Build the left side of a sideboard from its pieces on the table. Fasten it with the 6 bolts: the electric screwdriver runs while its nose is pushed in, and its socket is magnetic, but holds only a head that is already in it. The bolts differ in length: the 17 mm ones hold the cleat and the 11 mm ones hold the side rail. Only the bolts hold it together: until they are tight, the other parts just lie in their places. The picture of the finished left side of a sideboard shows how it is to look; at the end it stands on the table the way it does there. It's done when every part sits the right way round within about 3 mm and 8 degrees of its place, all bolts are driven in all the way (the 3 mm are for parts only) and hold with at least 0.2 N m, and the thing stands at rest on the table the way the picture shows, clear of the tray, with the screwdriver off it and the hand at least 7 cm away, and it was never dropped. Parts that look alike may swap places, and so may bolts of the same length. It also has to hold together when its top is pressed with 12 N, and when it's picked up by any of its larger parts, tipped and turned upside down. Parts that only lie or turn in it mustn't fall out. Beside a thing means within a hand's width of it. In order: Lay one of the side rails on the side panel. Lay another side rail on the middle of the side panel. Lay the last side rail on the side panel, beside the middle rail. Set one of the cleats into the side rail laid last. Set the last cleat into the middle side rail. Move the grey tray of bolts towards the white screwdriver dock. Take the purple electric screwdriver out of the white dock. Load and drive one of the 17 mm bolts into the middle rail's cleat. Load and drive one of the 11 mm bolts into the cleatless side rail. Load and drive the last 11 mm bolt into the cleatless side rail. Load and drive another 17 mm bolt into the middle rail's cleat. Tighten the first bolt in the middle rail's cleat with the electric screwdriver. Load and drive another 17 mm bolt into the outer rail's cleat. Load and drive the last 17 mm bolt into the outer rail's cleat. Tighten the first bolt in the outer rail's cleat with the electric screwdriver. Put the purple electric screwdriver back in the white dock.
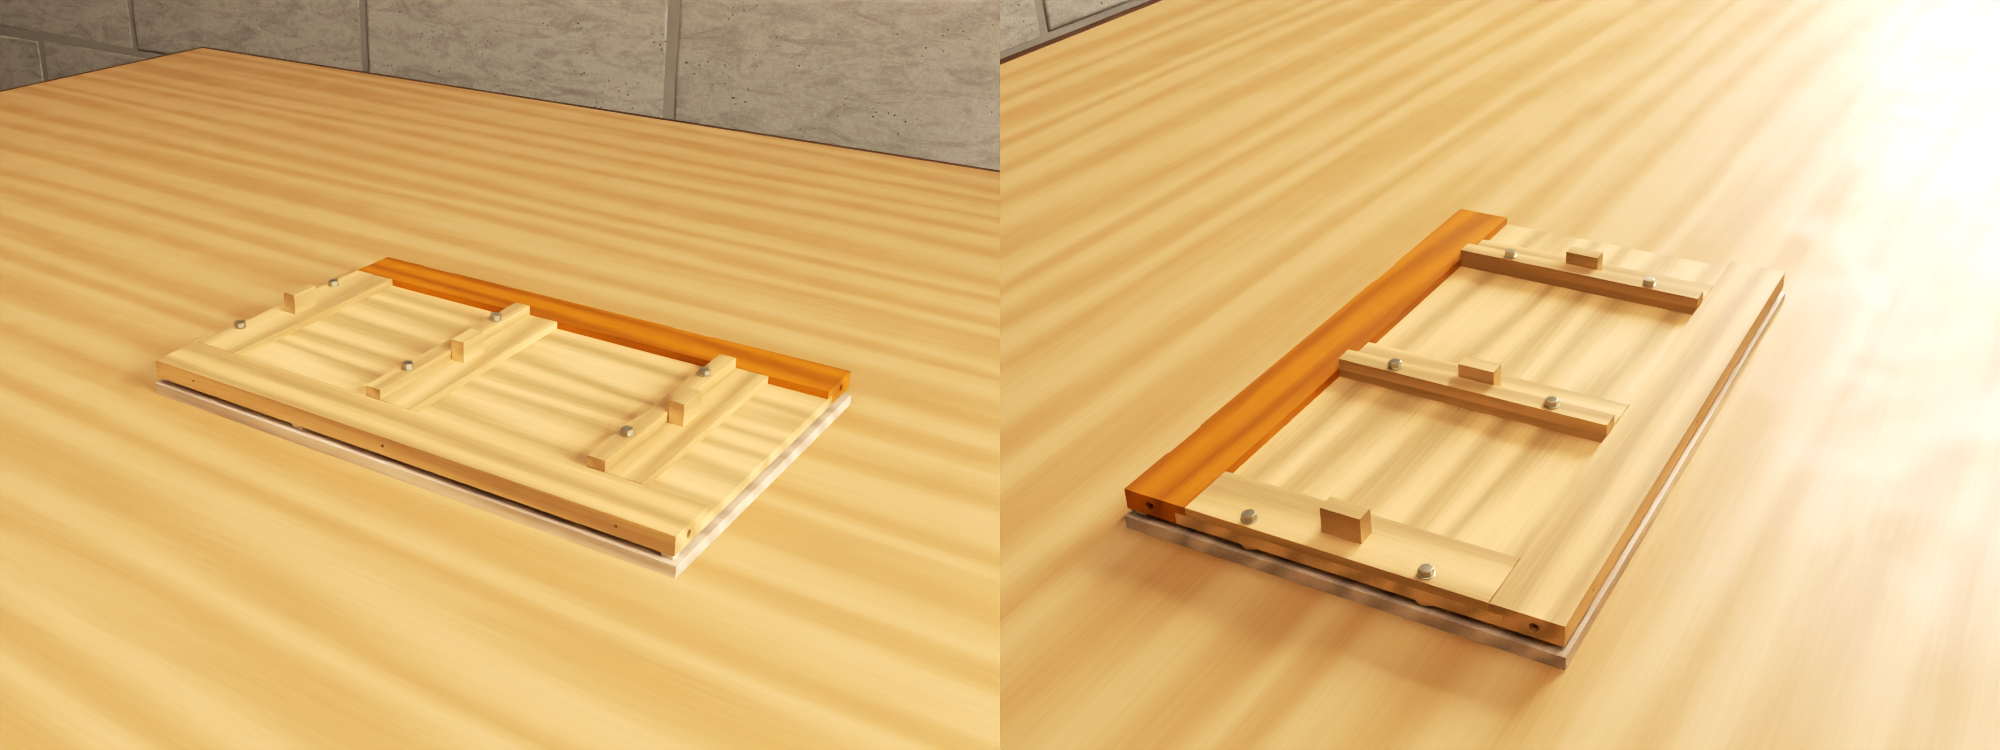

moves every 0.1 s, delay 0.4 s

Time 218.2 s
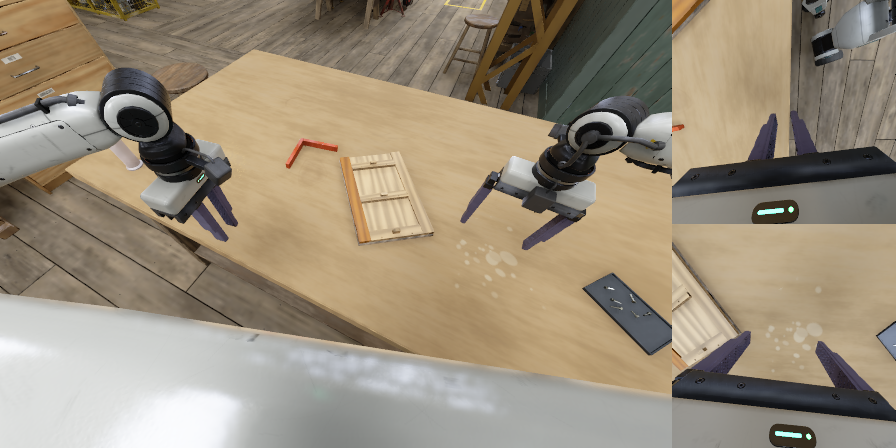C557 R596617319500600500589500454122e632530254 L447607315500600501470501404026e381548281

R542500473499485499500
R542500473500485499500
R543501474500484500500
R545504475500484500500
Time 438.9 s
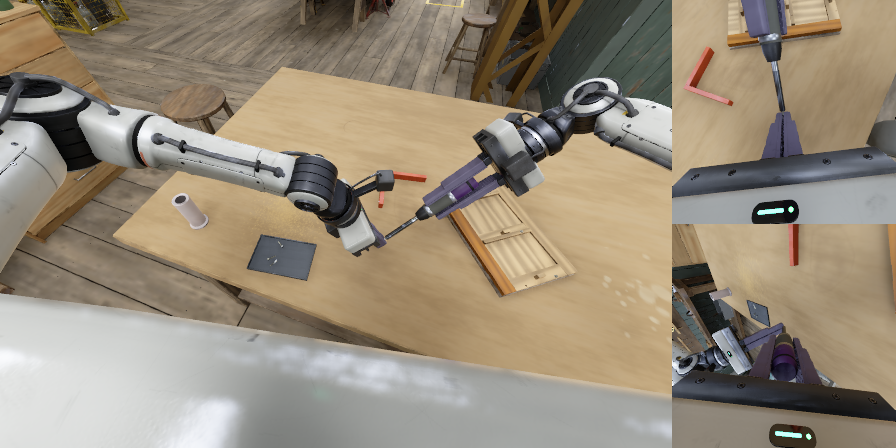C557 R550599324429567478569557455030e623543269 L528619317549586516531499405002e422543311

R499502498500500499500
hold
hold
hold
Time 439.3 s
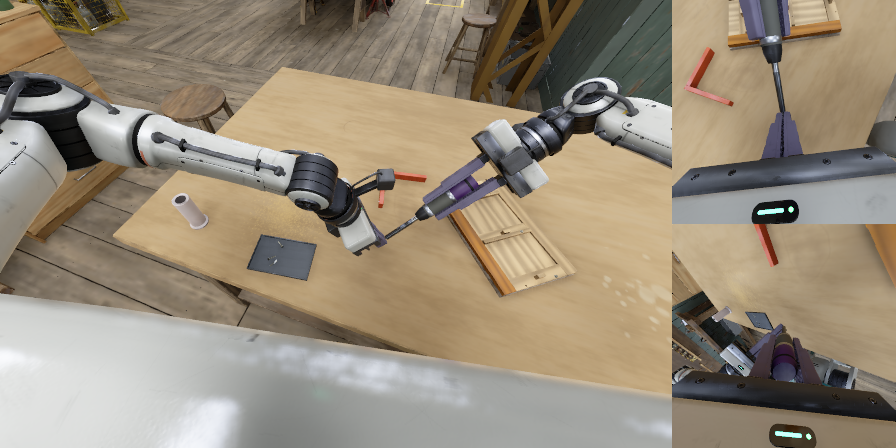C557 R550599324429567478564548440030e623543269 L528619317549586515531499405002e422543311

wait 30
L502497501
L500498501
L499499501501500498515
L500499501501500499514
hold
R500501499
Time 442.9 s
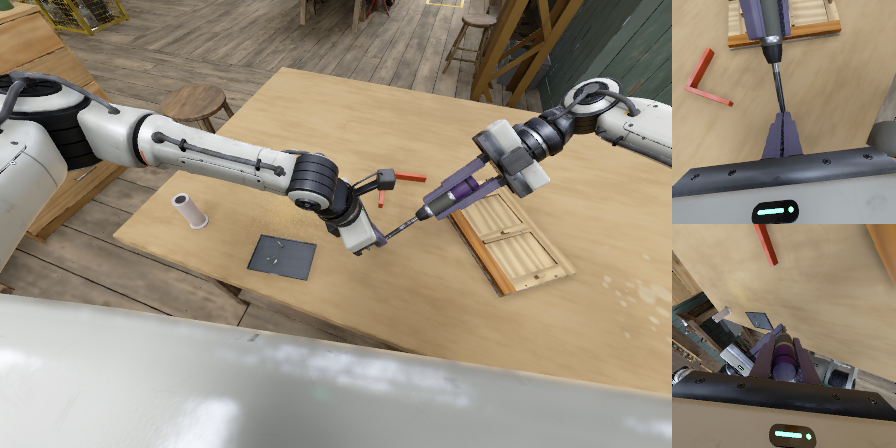C557 R550598324429568479564548440030e623542269 L528619317549586515531499405002e422543311

L500499500500500499500
hold
L500500499
L499499499
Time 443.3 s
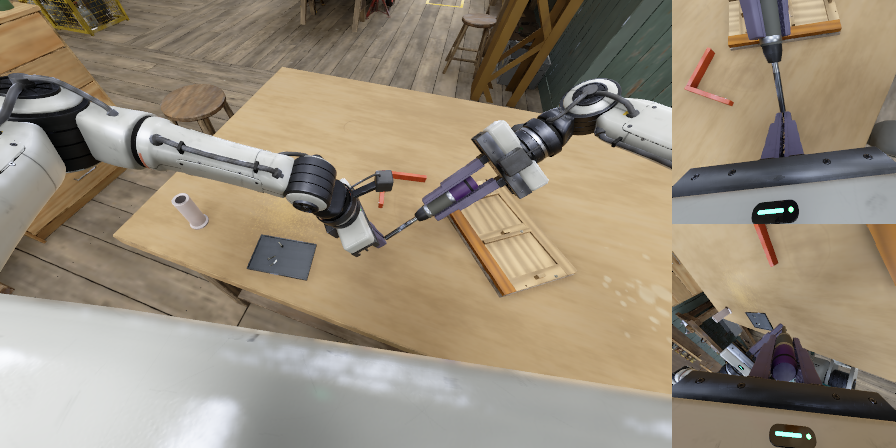C557 R550599323430568478564547440030e623543269 L528619317550585516531500405017e421543310

L498498499
L497497500
L497496500
L498496500
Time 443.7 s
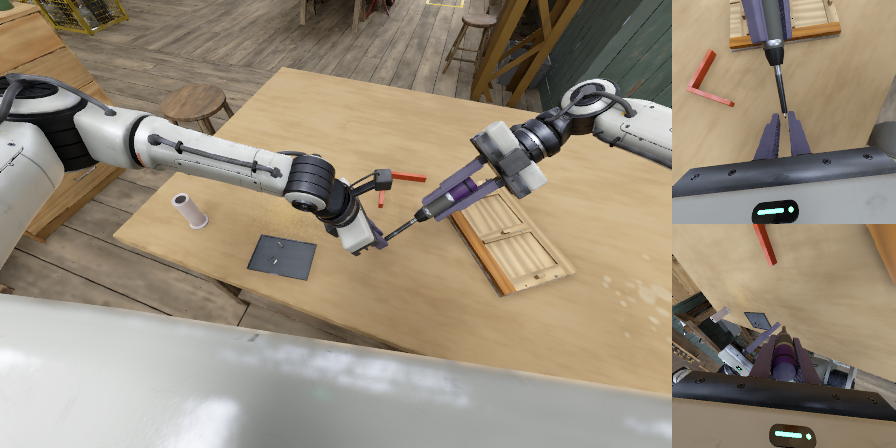C557 R550599323430568478565547440030e623542269 L528619317550585516531500405016e421543310

L498497499
L499498499
hold
hold
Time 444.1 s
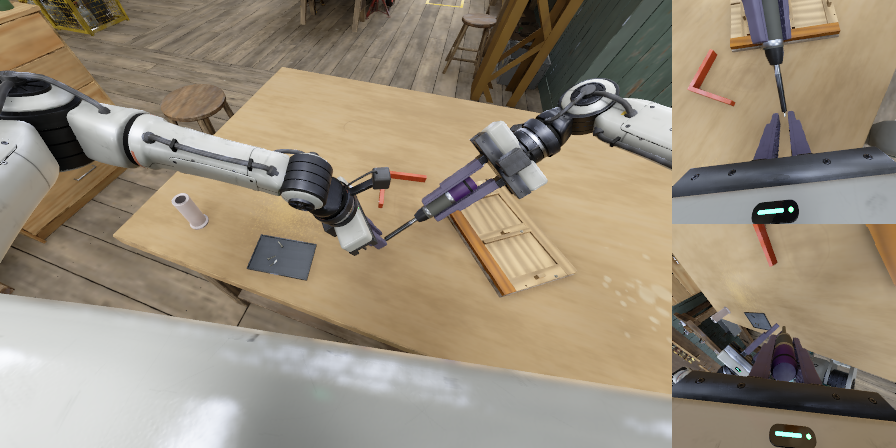C557 R550599323430568478565547440030e623542269 L527617317550585516531500405016e420542310

hold
hold
hold
hold
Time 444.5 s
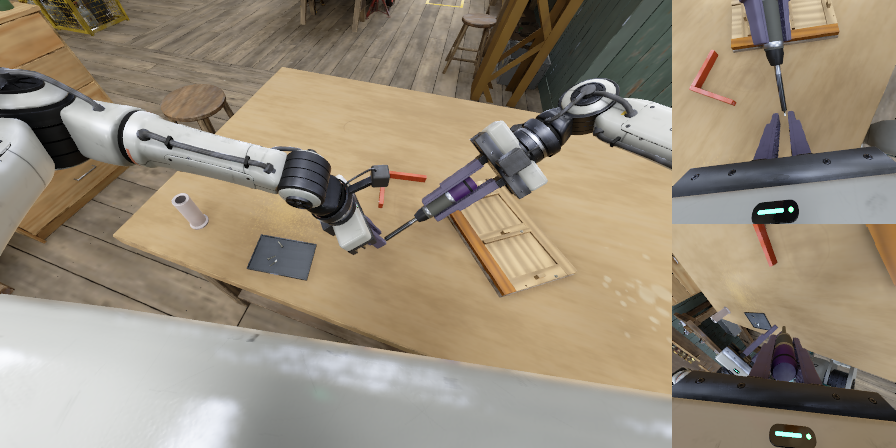C557 R550599323430568478564547440030e623542269 L527617316550585516531500405016e419542310

hold
hold
hold
hold
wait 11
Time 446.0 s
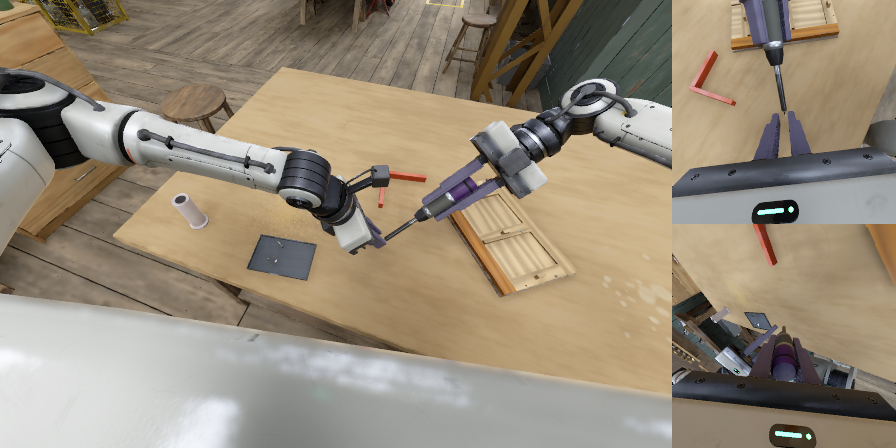C557 R550599323430568478564547440030e623542269 L527617316550585516531500405016e419542310

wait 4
R501497500 L497496499499498500500
R502493500 L493490498496494500508
R505489500 L490489499492486499500
R508488499499501499500 L489493499487478499500
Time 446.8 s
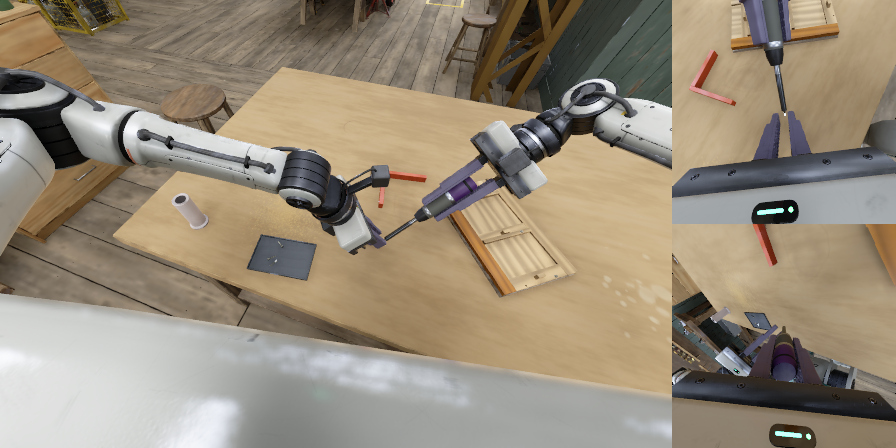C557 R550599323430568478564547440030e623542269 L527617316550585516531500405016e419542310

R512489496497503496500 L488498499484473499500
R515492493496505493500 L487500499483470499500
R518493492495507491500 L485503499483469499500
R519495491494509491500 L485504499483469499500e492504496
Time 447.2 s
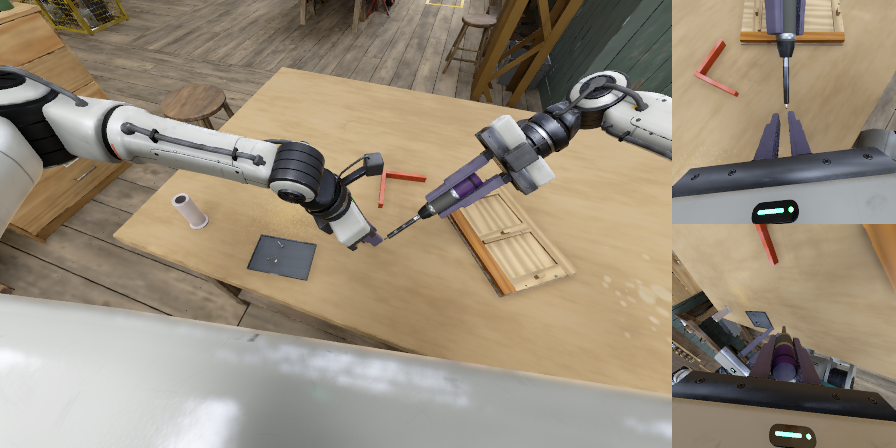C557 R552595323430568478564546439030e624541268 L523613316548586516550488414024e416541309

R520496491494509490500 L485504499483469499500
R520496492495509490500 L485504500484468500500
R520497491495510490500 L483504499485468500500
R521497490495510490500 L483503499486468500500
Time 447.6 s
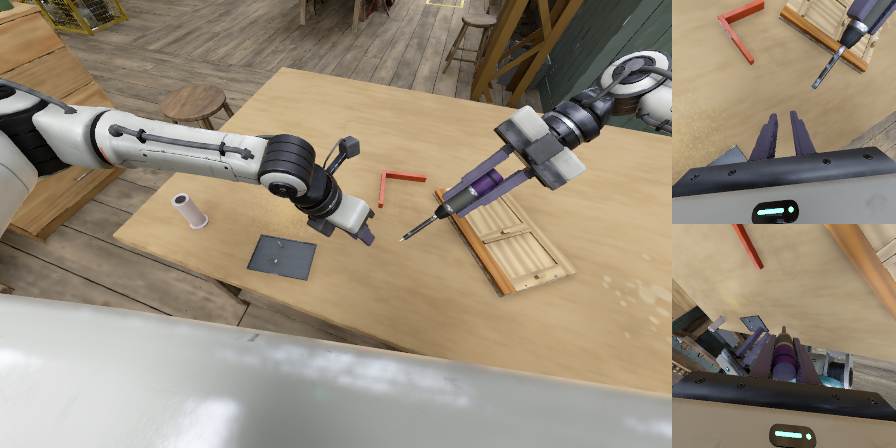C557 R560593320437575480562533429030e627536263 L517614316543589514582468452024e413544307

R521497490496510490500 L484503499486468500500
R521498490496510490500 L484504499486467500500
R520498490496510491500 L484504499487467500500
R518497490497510491500 L484503499487467500500
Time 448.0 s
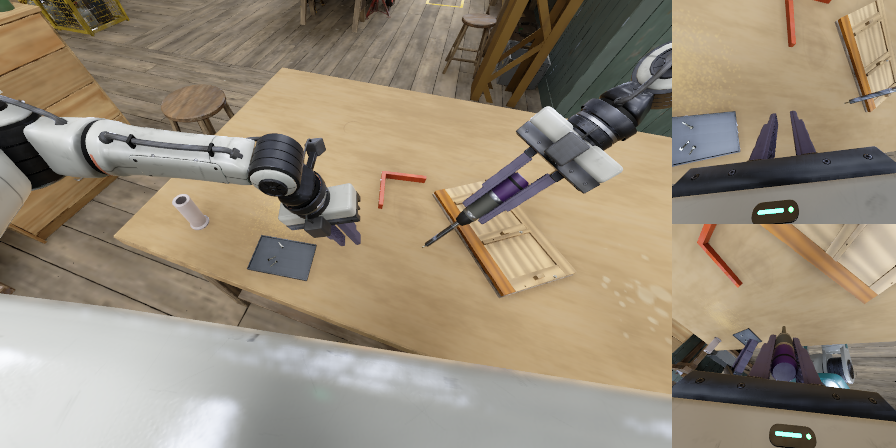C557 R569592316447583483555518418030e631532258 L509616316537592512592462505024e409547305

R518498490497511490500 L484503500487467501500e494500496
R519498490497511490500 L484503500488467501500
R519499490498511491500 L484503500489467501500
R519500489498511491500 L484504500489466501500
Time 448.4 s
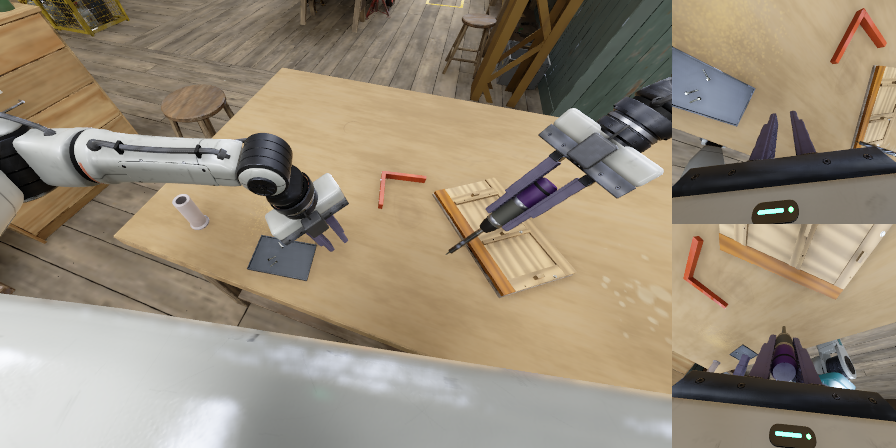C557 R577591312458590487542507410030e634530251 L502618316532594510576468557024e405550302

R519499489498511491500 L485504500489466501500
R519498490499512491500 L485504501490466501500
R519498490499512491500 L484504500491466502500
R518499490499512491500 L484505499491466502500e495501497
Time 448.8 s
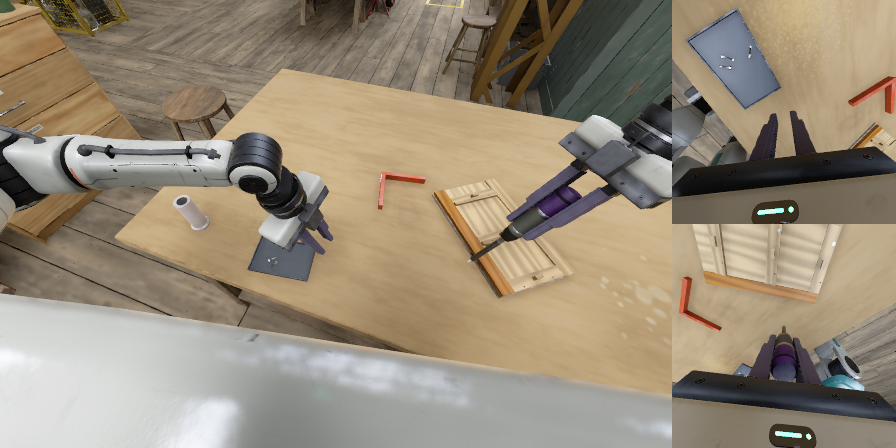C557 R586592307470595490526498403030e636529245 L494620316526596508537482591024e402552300

R518500490500511491500 L484505500492466502500
R518499491501511492500 L485503500492466502500
R516499491501511493500 L484503500492465502500
R515501491500510493500 L483505500493465502500
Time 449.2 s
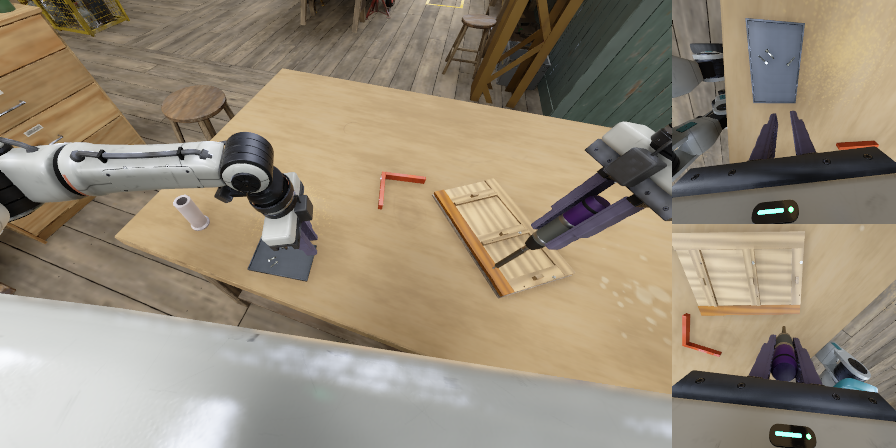C556 R594591303482598494507495400030e638528239 L486622316521598506485497599024e399553298

R512503493500509493500 L484505500494465502500
R509505495501509494500 L485504500494465502500
R505508496501507495500 L484504500494465503500e495499496
R501509497501505497500 L484504501495466503500
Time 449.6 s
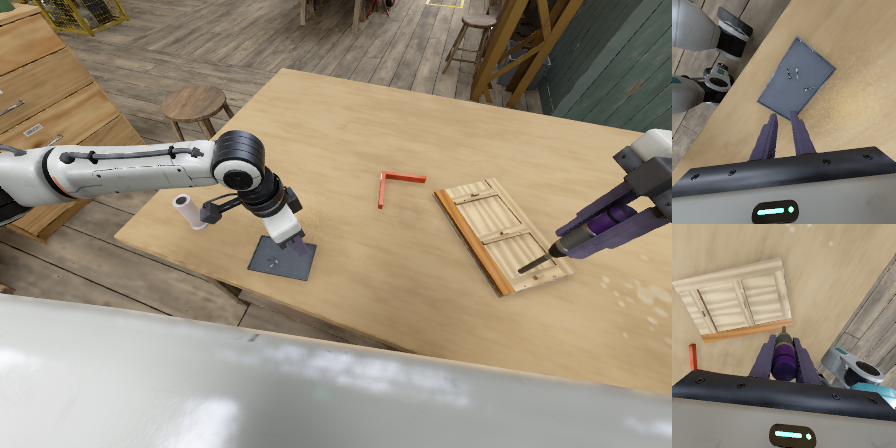C557 R602591299493600497490497401030e639529233 L479623315515599504436507577024e396554296

R500508498 L483504501496466503500
R500507499500501499500 L483504500496465503500
R499504500 L484504499497465503500
L484504499497466503500
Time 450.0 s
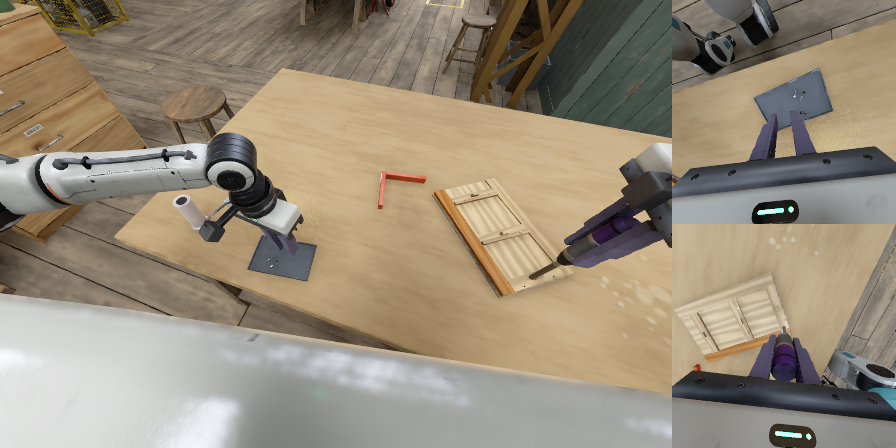C557 R604595298501600500478500402030e639530231 L472626315510599503406508533024e394555293

R500499500 L486503499498469503500
L488504499499473503500e497500499
Re500498499 L493505499499480502500
L497506499499486501500
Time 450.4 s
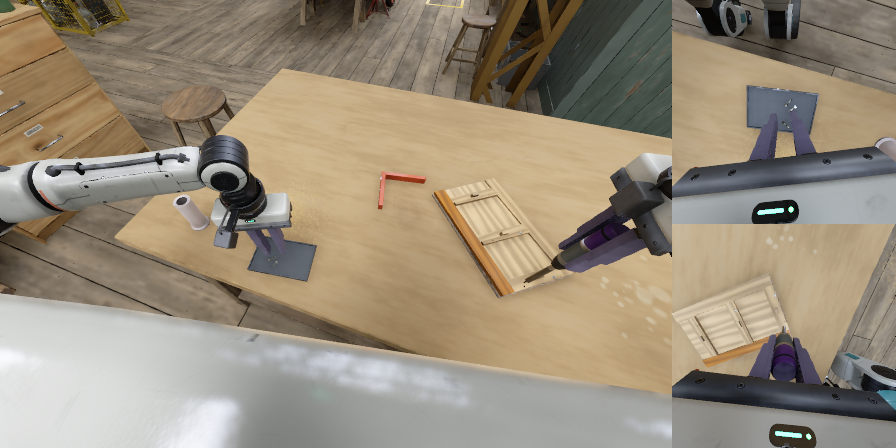C557 R604598297502600500478500403030e639531231 L465627314505600501402505479024e392556291

L500505499500492501500
hold
L500500500
hold
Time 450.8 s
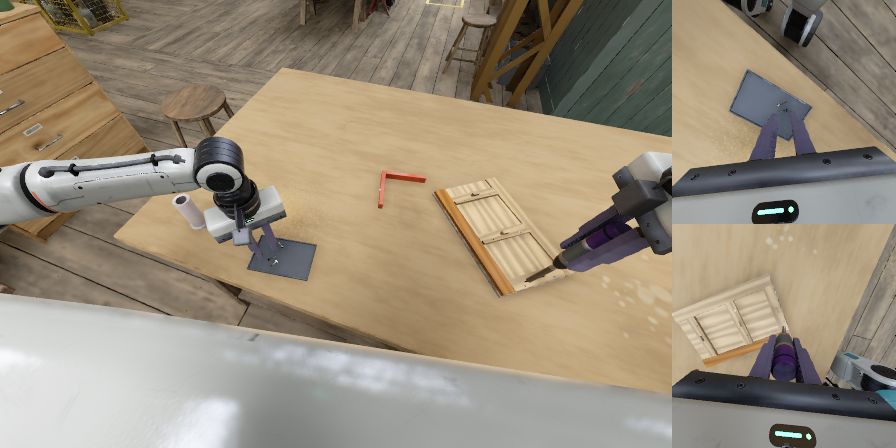C557 R604597297502600500478500403030e639530231 L462629314501600500414501449024e391556290

hold
hold
hold
hold
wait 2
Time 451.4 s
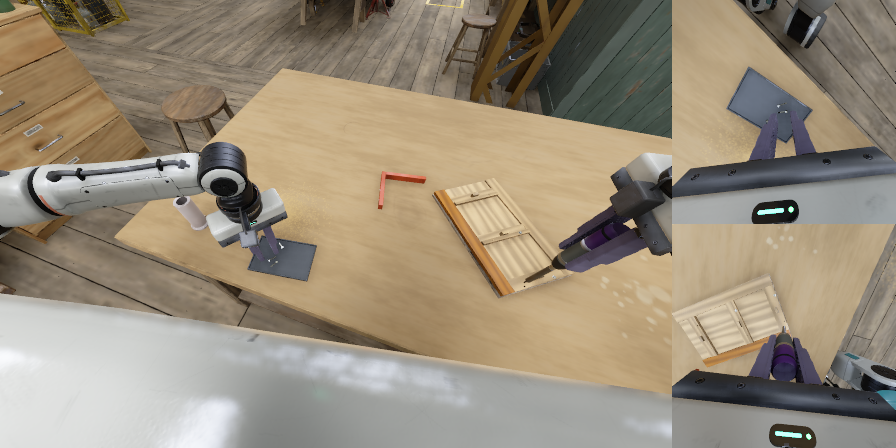C557 R604597297502600500478500403030e639530231 L462630313500600501415501447024e391557290

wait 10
R502501499
R504504499
R506505498
R506505498
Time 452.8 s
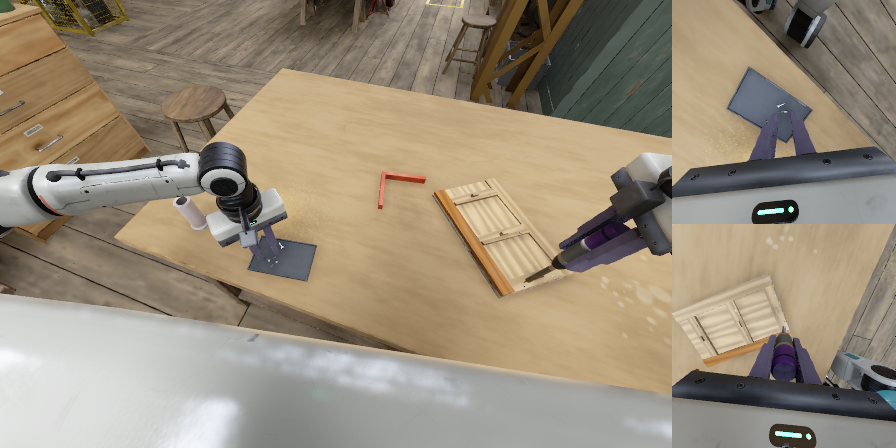C557 R604597297502600500478500403030e639530231 L462630313500600501415501447024e391557290

R505505499
R503505499
R501504500
R500502500
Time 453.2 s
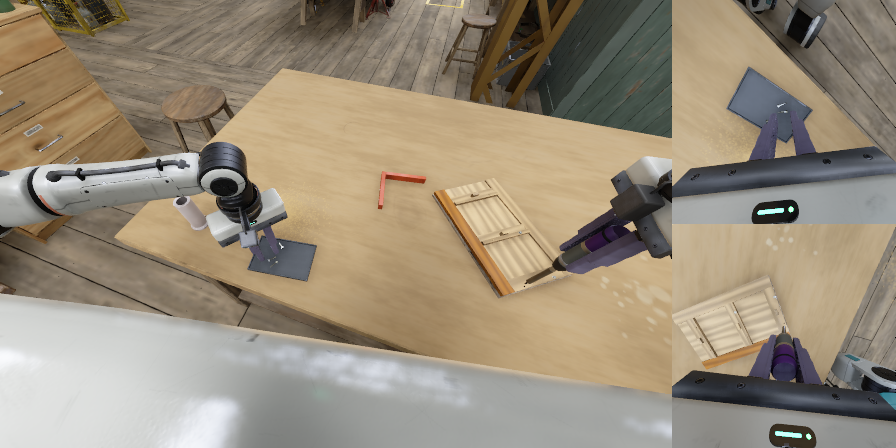C557 R606599297502600500478500403030e639531230 L462630313500600501415501447024e391557290

R500501500
R500501500
R500501500
R500501499
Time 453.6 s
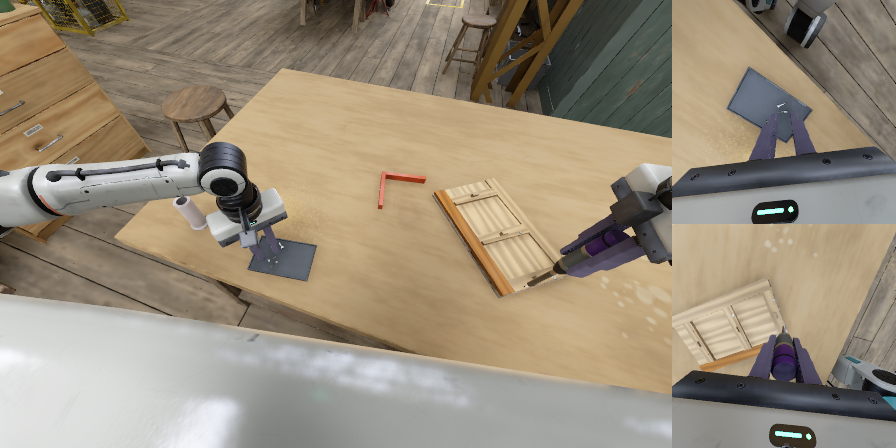C557 R607602297502600500478500403030e639531229 L462630313500600501415501447024e391557290

R500501499
R500501500
R500501500
R500501500
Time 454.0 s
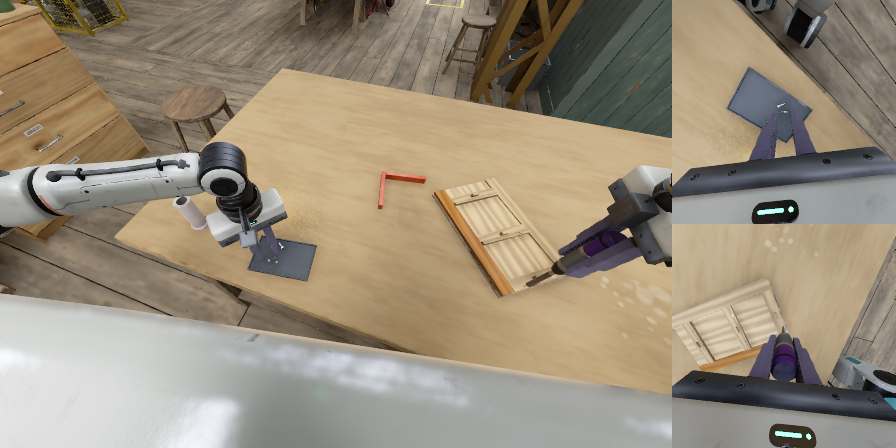C557 R607602297502600500478500403030e640532229 L462630313500600501415501447024e391557290

R500501500
R500501500
R500501500
hold
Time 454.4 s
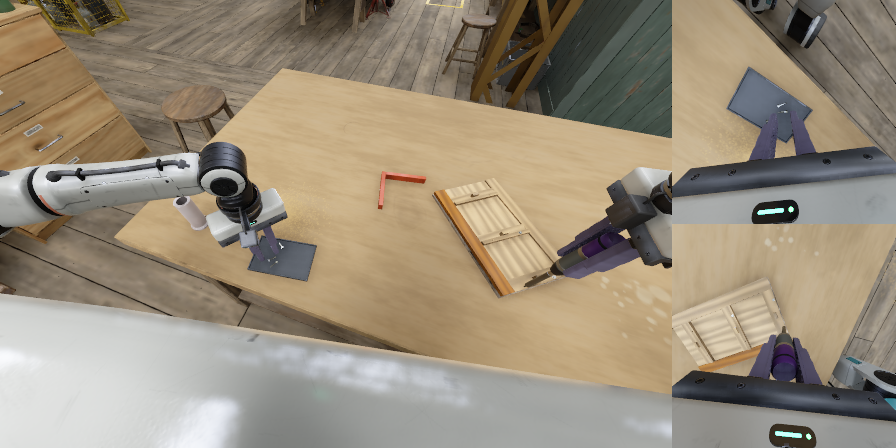C557 R607603297501600500478500403030e640532229 L462630313500600501415501447024e391557290

R500501499
hold
hold
hold
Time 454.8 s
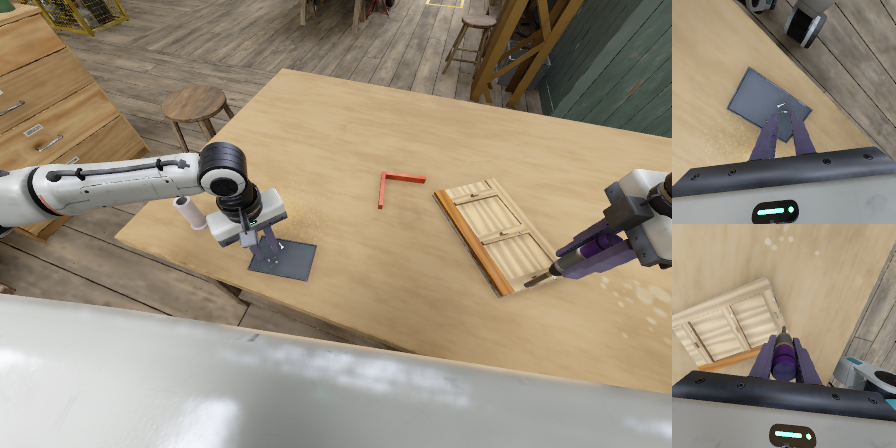C557 R607604297501600500478500403030e640532229 L462630313500600501415501447024e391557290

Re500522500
hold
R501501499
R501504499
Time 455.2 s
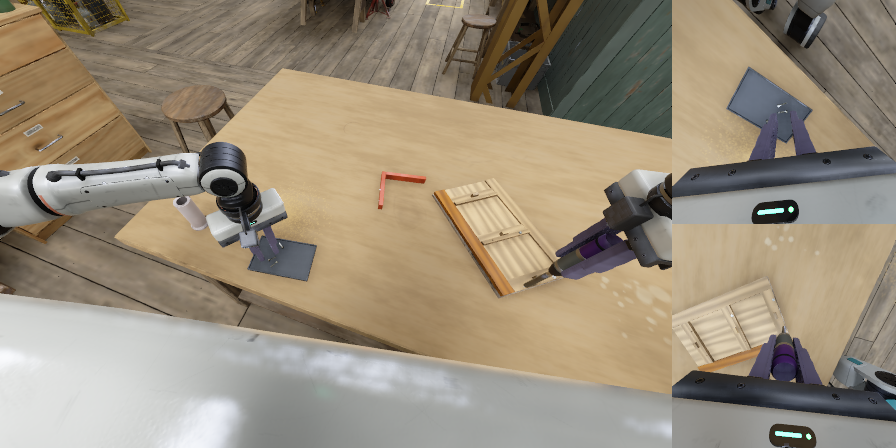C557 R607604297502600500478500403030e640532229 L462630313500600501415501447024e392557290

R501505500
R500505500
R500505500
R501506499
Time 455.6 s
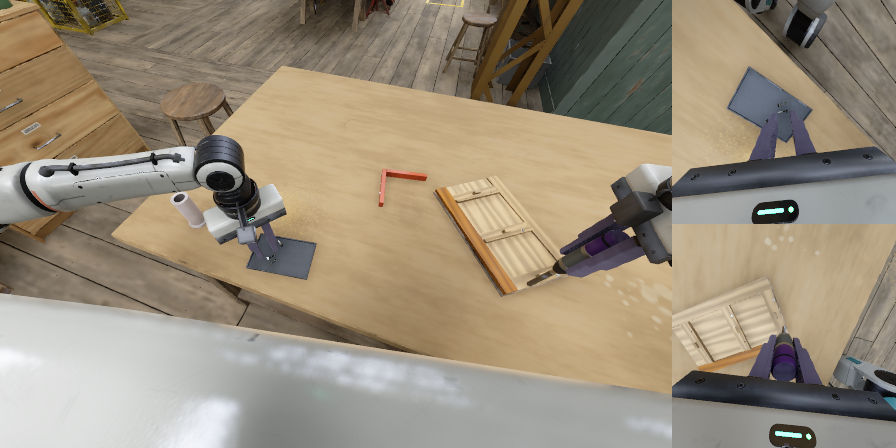C556 R607602297501600500478501403030e640535229 L462627313500600501415501447024e391556290

hold
hold
R501506499
R501506498
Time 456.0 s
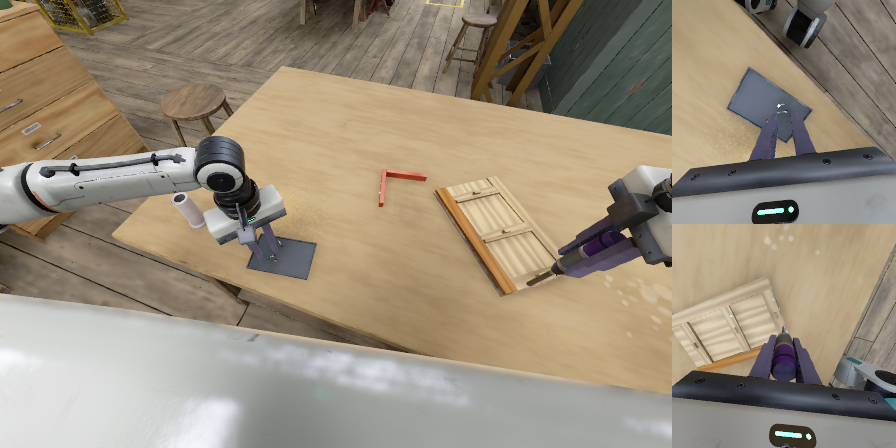C556 R607602297502600500478500403030e640535229 L462628313500600501415501447024e391556290

hold
R502507499
R502507500
hold
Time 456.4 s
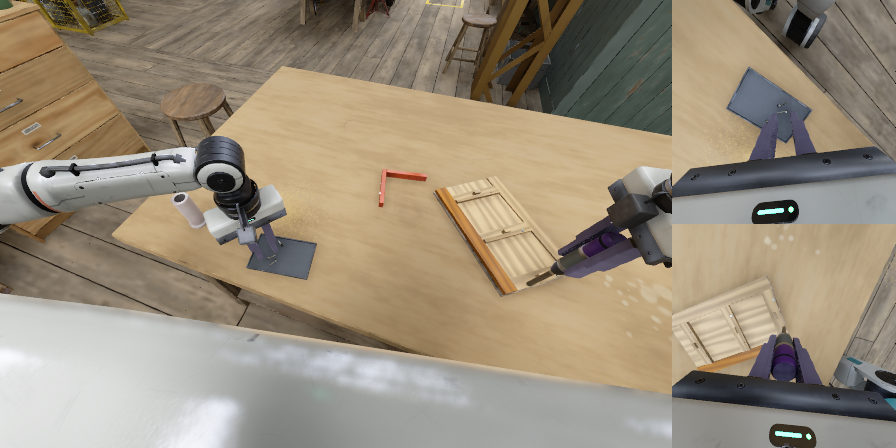C556 R607602297502600500478501403030e640535229 L462628313500600501415501447024e392556291

R501506501
hold
R500507500
R499506500
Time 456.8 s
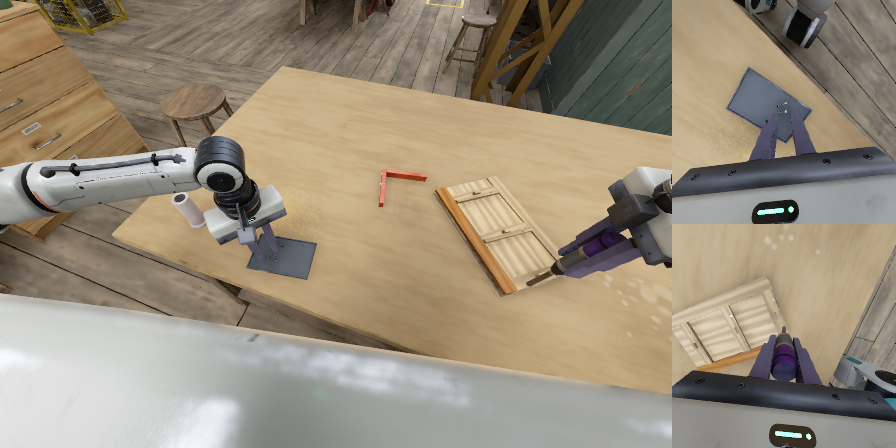C556 R608603297501600500478500403030e640535229 L462628313500600501415501447024e392556291

hold
R500506499
R500507498
hold
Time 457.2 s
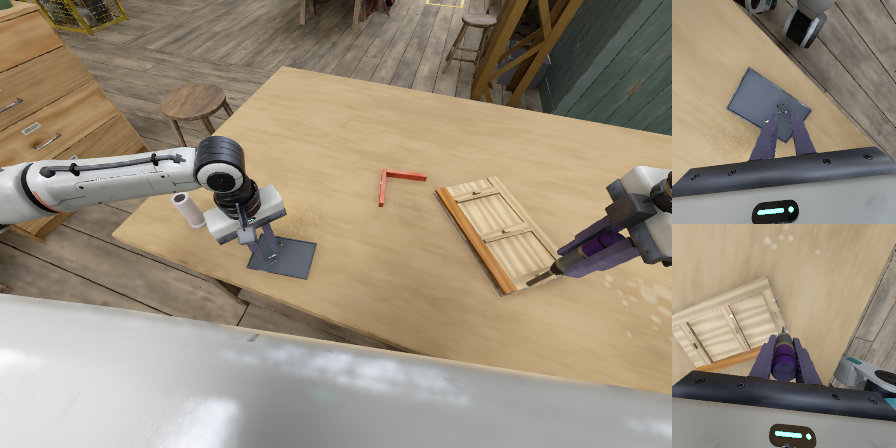C556 R607603297502600500478500403030e640535230 L462628313500600501415501447024e392556291

R501506499
hold
R501507500
hold
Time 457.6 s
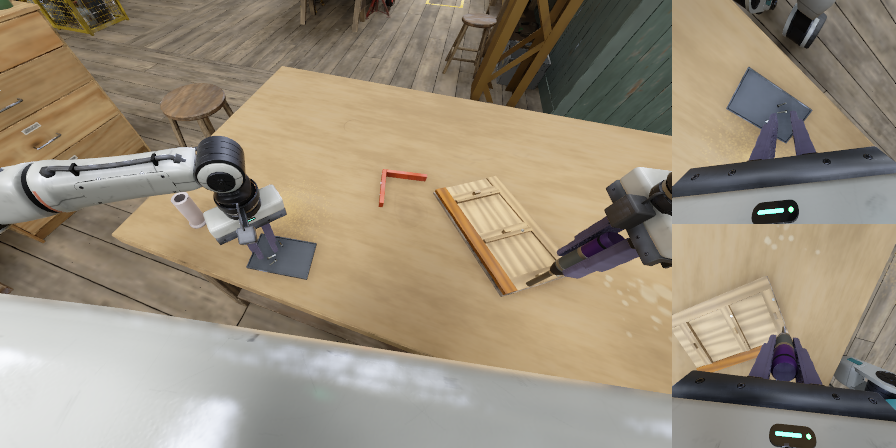C556 R607603297502600500478501403030e640535229 L462628313500600501415501447024e392556291

hold
R501506499
hold
hold
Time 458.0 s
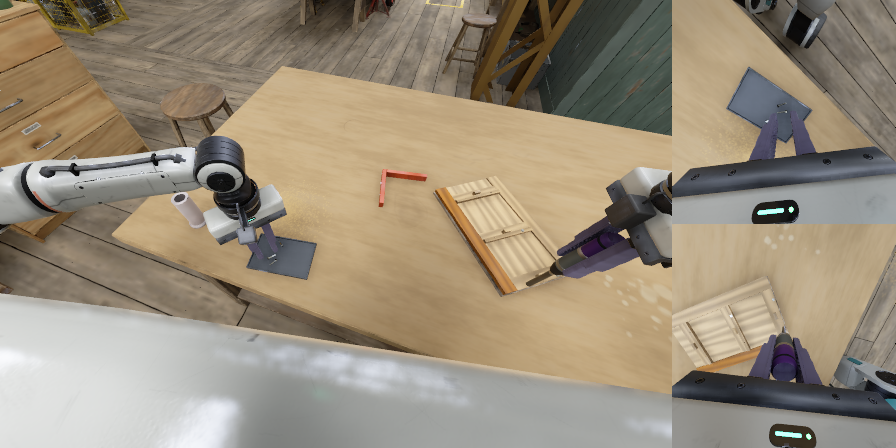C556 R607603297502600500478500403030e640535230 L462628313500600501415501447024e392556291

R501507499
hold
hold
hold
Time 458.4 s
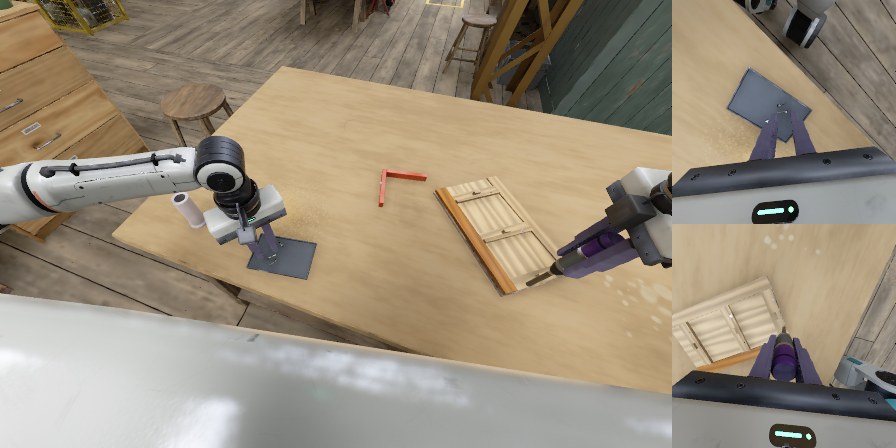C556 R607603297502600500478500403030e640535229 L462628313500600501415501447024e391556291

hold
hold
hold
hold
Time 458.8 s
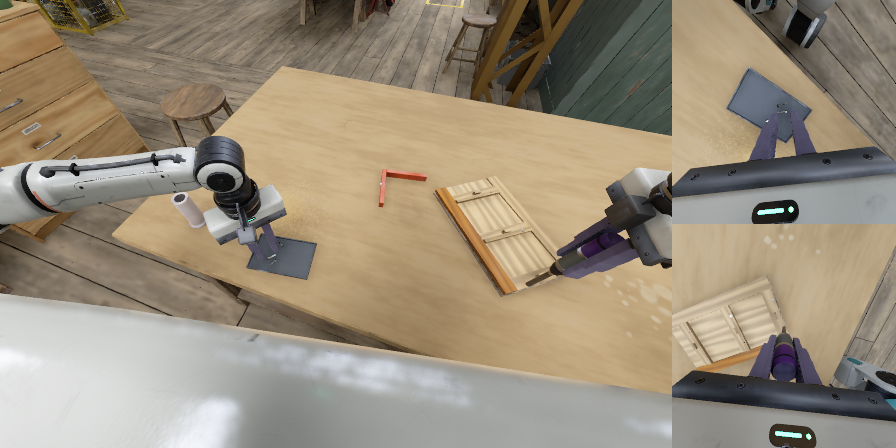C556 R607603297502600500478500403030e640535229 L462628313500600501415501447024e392556291

R501507499
hold
hold
hold
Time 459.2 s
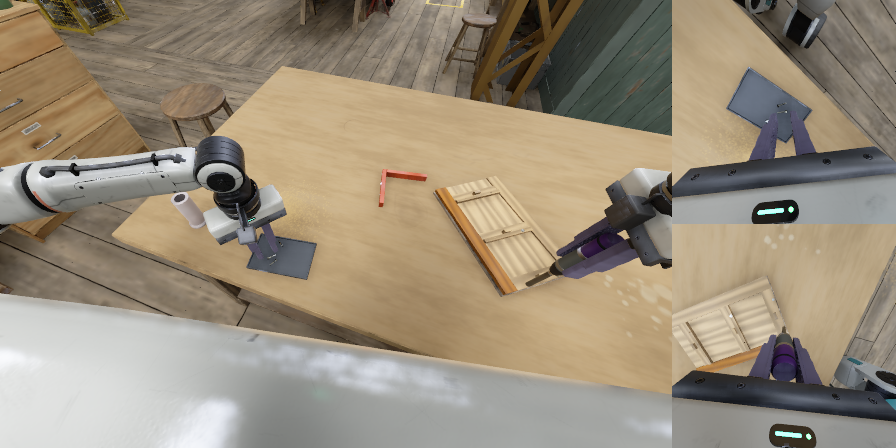C556 R607603297502600500478500403030e640535229 L462628313500600501415501447024e392556291

hold
hold
hold
R501507499
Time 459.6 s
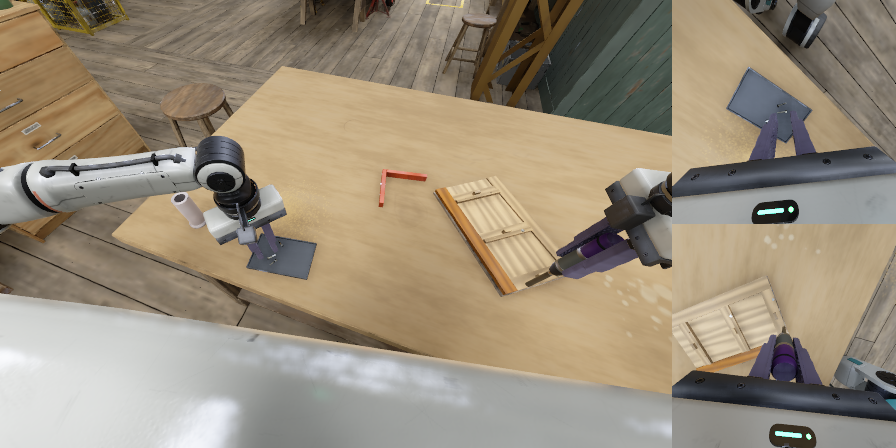C556 R607603297502600500478500403030e640535229 L462628313500600501415501447024e392556291

hold
hold
hold
hold
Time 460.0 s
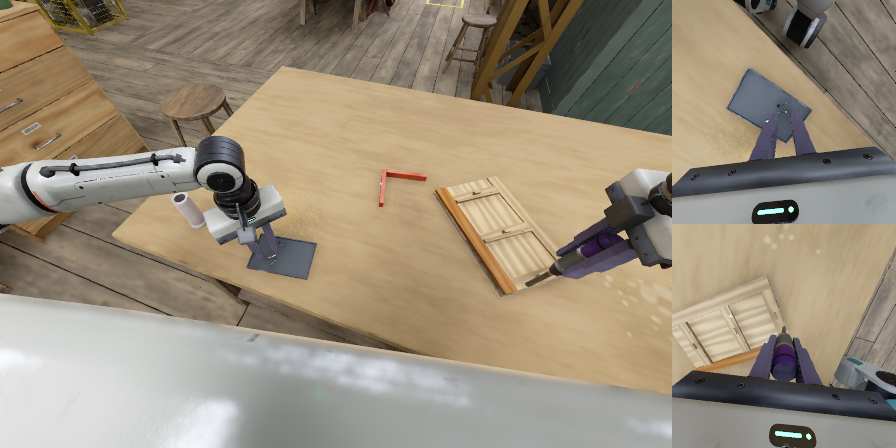C556 R607603297502600500478500402030e640535229 L462628313500600501415501447024e392556291

hold
hold
hold
hold
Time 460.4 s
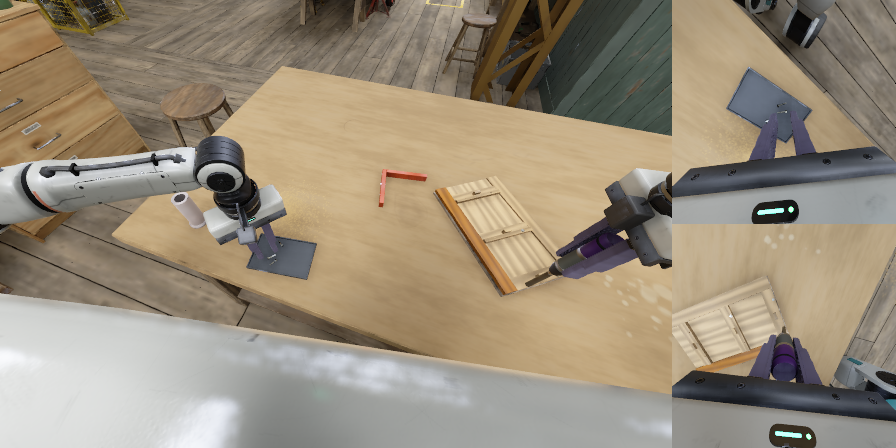C556 R607603297502600500478500403030e640535229 L462628313500600501415501447024e392556291

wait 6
Re497543500
hold
R501506499
R502504499
R502501500
R502499500500500501500
R504500499500500503500
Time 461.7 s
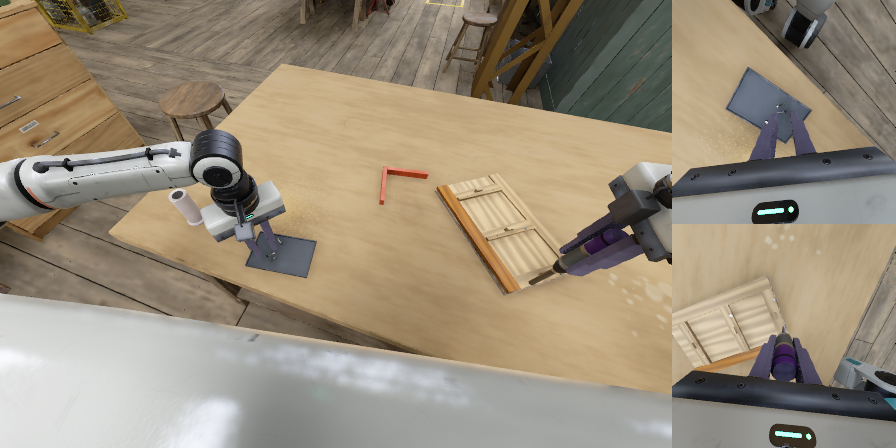C557 R607601297502600500478500402030e639543230 L462625313500600501415501447024e391555291

R508501498501500509500
R513502498501500514500
R516503497502500516500
R516504496502500516500
